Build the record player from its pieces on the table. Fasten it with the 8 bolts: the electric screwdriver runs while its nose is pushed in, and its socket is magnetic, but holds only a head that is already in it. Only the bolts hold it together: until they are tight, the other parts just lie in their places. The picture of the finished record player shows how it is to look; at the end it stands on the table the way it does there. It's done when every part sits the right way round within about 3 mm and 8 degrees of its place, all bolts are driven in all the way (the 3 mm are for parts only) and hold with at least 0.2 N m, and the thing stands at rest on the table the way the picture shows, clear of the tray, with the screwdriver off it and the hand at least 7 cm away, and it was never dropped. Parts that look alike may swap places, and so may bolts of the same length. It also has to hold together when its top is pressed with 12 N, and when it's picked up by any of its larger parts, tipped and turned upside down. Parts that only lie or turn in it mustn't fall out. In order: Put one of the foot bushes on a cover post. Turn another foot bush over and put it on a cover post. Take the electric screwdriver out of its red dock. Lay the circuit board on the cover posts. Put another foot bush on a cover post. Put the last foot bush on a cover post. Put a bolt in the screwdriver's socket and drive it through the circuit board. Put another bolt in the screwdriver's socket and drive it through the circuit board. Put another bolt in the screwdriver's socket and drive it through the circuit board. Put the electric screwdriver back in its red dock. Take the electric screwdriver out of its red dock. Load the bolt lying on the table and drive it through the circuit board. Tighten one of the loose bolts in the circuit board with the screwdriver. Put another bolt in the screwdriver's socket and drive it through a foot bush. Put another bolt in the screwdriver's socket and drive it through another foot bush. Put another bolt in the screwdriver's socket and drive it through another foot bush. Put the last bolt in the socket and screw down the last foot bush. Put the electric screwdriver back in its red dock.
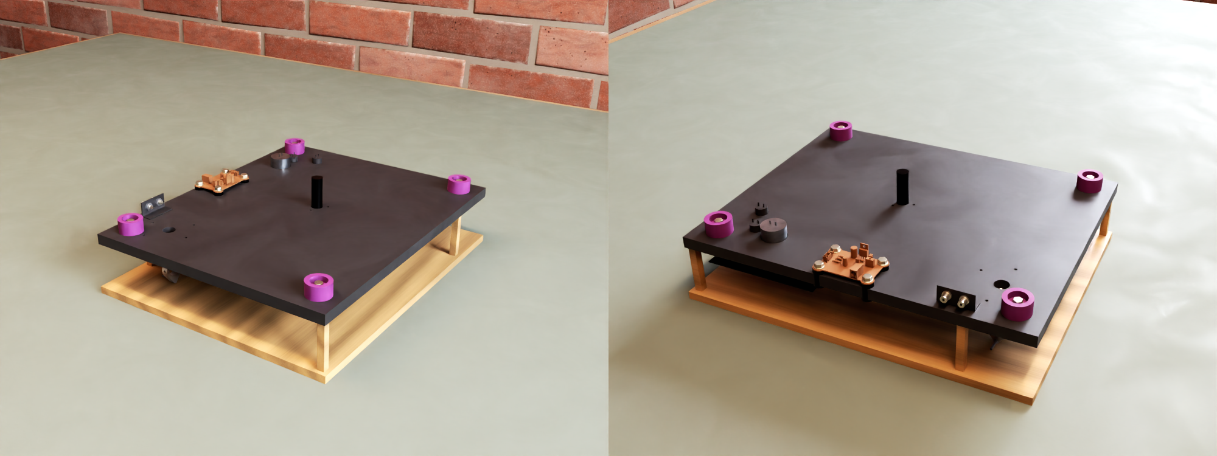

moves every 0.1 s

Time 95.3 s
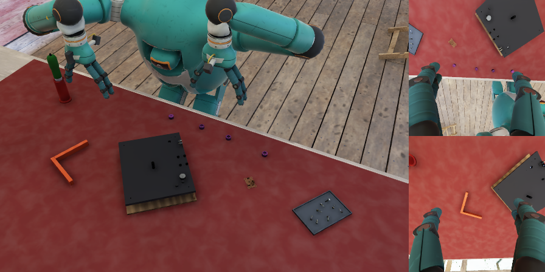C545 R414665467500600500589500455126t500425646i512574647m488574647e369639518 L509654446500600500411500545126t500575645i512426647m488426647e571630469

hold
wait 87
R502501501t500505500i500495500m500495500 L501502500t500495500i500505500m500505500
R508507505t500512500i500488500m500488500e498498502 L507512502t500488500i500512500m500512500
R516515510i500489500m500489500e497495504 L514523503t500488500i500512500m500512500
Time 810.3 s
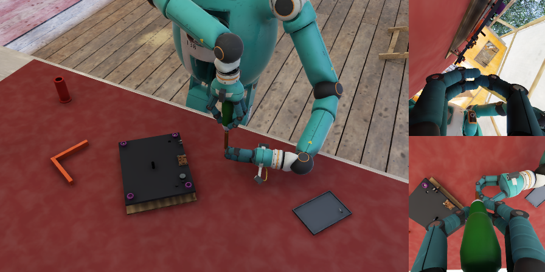C545 R516675438501600500588499452019t500482645i512519646m488516646e472607498 L516707437402500521488420442000t500504629i512497630m488497630e606690491

R501500501501548502500
R500499501500550501500e502493501
R500499501500550500500
R500499501500550500500
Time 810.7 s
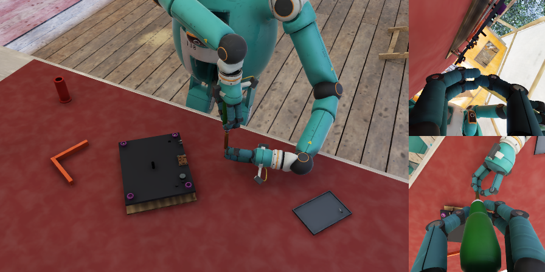C545 R516675438499600501532501405019t500482645i512519646m488516646e474607498 L516708438402500521488420442000t500504629i512497630m488497630e606690491

R501498500500550501500e506496503
R501500500501550501500
R501500501500544500500
hold
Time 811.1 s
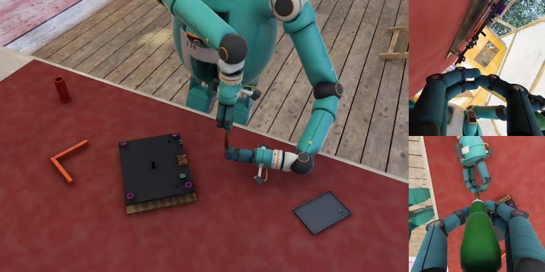C545 R517675438499600502461501408019t500482645i512519646m488516646e476606499 L516707437402500520488420442000t500504629i512497630m488497630e606690491

R500499500500502500500 L499499500
R500498500500496500500
R500497500
hold
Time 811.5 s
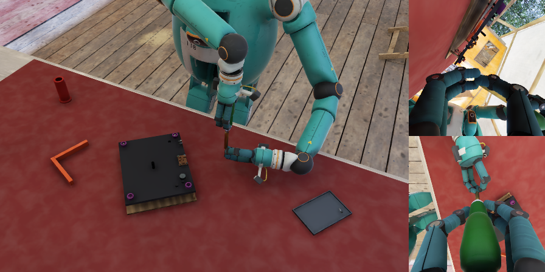C545 R517675438499600502460501408019t500482645i512519646m488516646e476605499 L516707437402500521488420442000t500504629i512497630m488497630e606690491

hold
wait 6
Lm500503498
Lt500501499i500498500m500499499
Lt500507501i500492501m500492501
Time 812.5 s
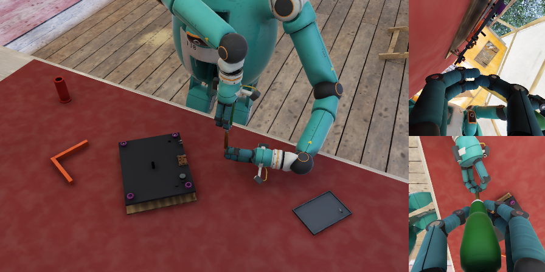C545 R517675438499600502460501408019t500482645i512519646m488516646e476605499 L516707437402500520488420442000t500505628i512496630m488496630e606690491

Lt500510502i500489501m500489501
L500500500t500510502
Lt500507500
Lm500498500
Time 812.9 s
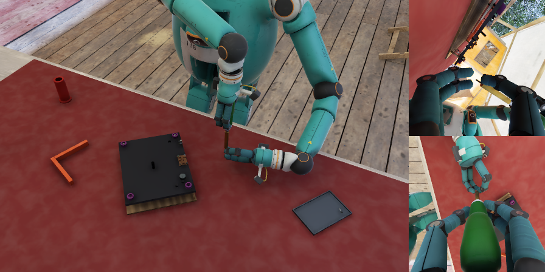C545 R517674438499600502460501408019t500482645i512519646m488516646e476605499 L516707437402500520488420442013t500516630i512486631m488486631e606690491

Lt500500499
Lt500499500
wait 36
Rm500484493
hold
hold
hold
hold
hold
hold
hold
L503500499
L506500499
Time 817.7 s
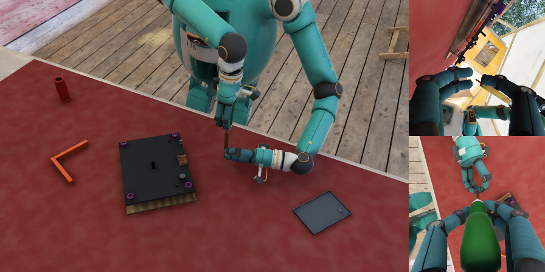C545 R517674438499600502460501408019t500482645i512519646m488516646e476605499 L516707437402500520488420442012t500515629i512486631m488486631e606690490

L510499498
L512498496499500499500
L513492491498500494500
L512485486497500487500
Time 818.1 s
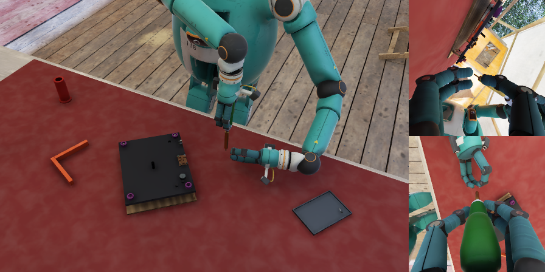C545 R517674438499600502460501408019t500482645i512519646m488516646e476605499 L521706435402504520484419443012t500515629i512486631m488486631e609687489

L505476480496500479500
L498471477495500474500
L494470475494501472500e508452461
L494471475494501471500
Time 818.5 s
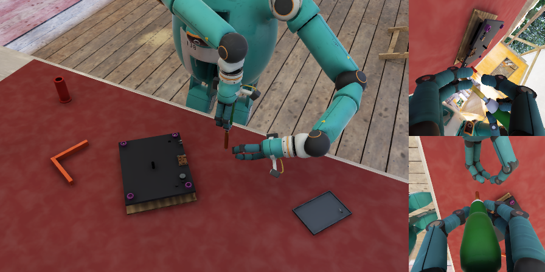C545 R517674438499600502460501408019t500482645i512519646m488516646e476605499 L522695425411541519455426449012t500515629i512486631m488486631e616669476

L493470474494500471500
L493471475494499471500
L493471475494499471500
L492471475494500472500
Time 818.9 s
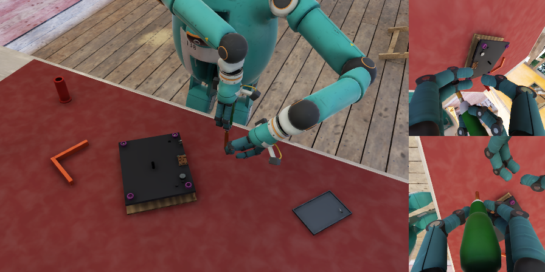C545 R517674438499600502460501408019t500482645i512519646m488516646e476605499 L519683414437577514427448455012t500515629i512486631m488486631e608648458

L491472475494500472500
L491472476494500471500
L491471476494500471500
L491472478494500473500
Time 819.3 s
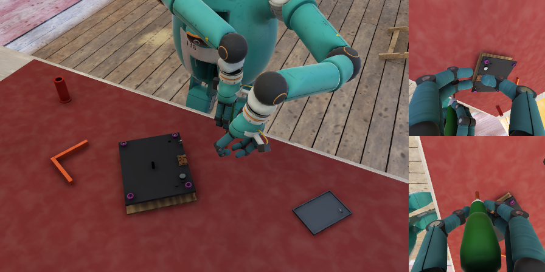C545 R517674438499600502460501408019t500482645i512519646m488516646e476605499 L517671403475597506411480458012t500515629i512486631m488486631e587632446

L493478483495500478500
L495484488496500484500
L498492494498500492500
hold
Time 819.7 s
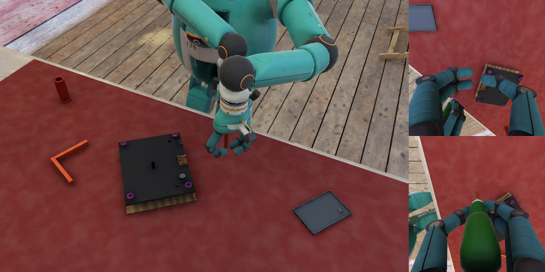C545 R516674438499600502460501408019t500482645i512519646m488516646e476605499 L515664397500600501409500458012t500515629i512486631m488486631e571624443

hold
hold
hold
hold
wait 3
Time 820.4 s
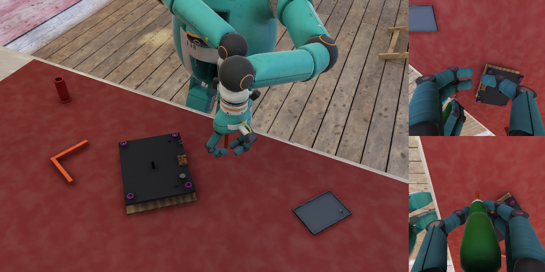C545 R517674438499600502460501408019t500482645i512519646m488516646e476605499 L515664397500600500409500459012t500515629i512486631m488486631e572624443

R500498500 L499503501
R500497500e499496498 L499508502500501499500e502503497
Re495496496 L499512501501501499500e503507494
Re491498493 L500514500e504513492
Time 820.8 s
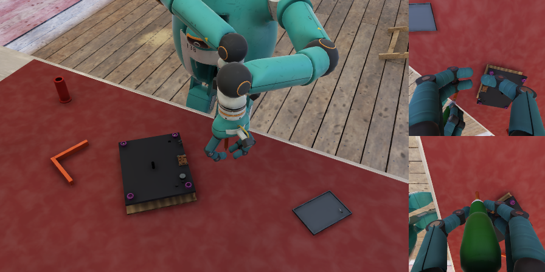C545 R517675438499600502460501408019t500482645i512519646m488516646e475605498 L515669397501600501409501459012t500515629i512486631m488486631e572626442

R500496500e491498493 L500513499e505515491
Re491501493 L500515500e505518491
Re491503494 L500516501e505521491
Re492506494 L500516501e504522491
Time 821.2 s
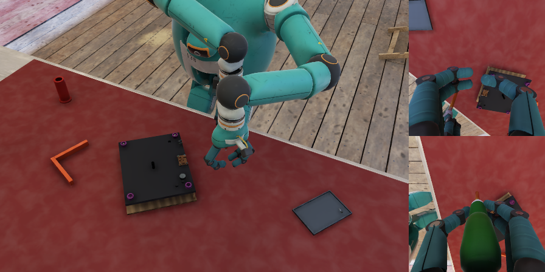C545 R517674438499600502460501408019t500482645i512519646m488516646e470605495 L515677397501600501409501459012t500515629i512486631m488486631e574634438

Re494508495 L500517500e504523491
R500498500e495509497 L500518500e503524492
Re496512497 L500518500e504523491
Re496517497 L501522501e503527490
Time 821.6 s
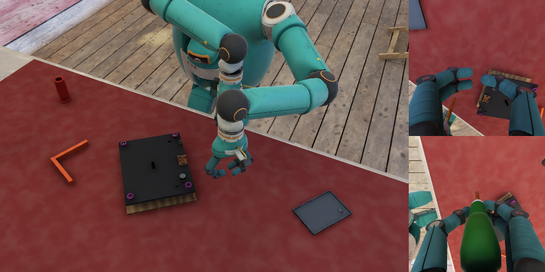C545 R517674438499600502460501408019t500482645i512519646m488516646e468609493 L515685397500600501409501459012t500515629i512486631m488486631e575645436

Re498514499 L499513499e504520490
R500503501e497524498 L500520501e505523488
Re496528497 L500517500e506522486
Re496531498 L500514500e508520484
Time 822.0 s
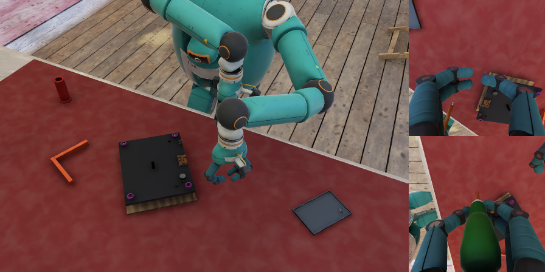C545 R517674438499600501460501408019t500482645i512519646m488516646e468608493 L515692397500600501409500459012t500515629i512486631m488486631e575653437

Re496534498 L499512500e508518482
Re497537498 L499508500499500500500e509516480
R500502500e497538498 L500505500e510513479
Re497539498 Le509510478
